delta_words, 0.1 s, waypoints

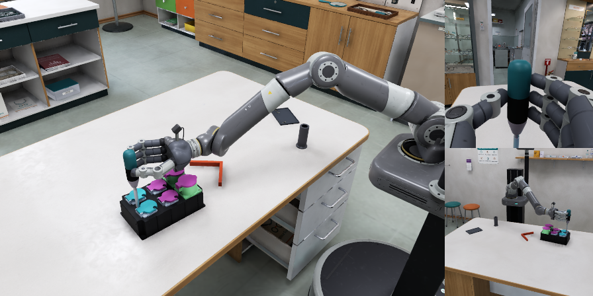R -249 673 870, -87 -1 -50, -50 0 87, 30, tips 0 -28 176, 30 25 178, 0 25 178, -30 25 177. Base. Camera 915, 1 57 82, 100 -1 0

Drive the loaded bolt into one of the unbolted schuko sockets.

R near 1 tipaway 0 close 15t500524490i500486496m500486495r500488495
